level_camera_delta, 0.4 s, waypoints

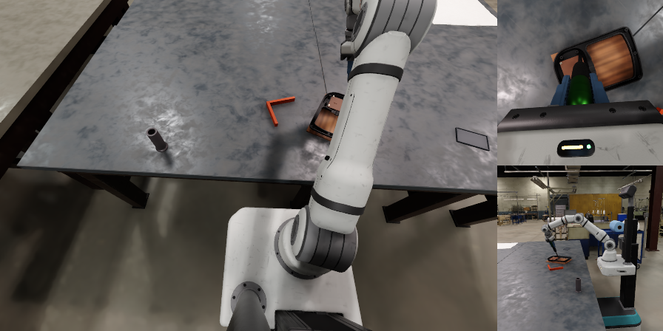R 387 484 643, 27 91 -30, -69 -3 -72, 31. Base. Camera 658, 0 88 48, 100 0 0

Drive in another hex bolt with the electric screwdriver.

R505485500500500500470 B500500500
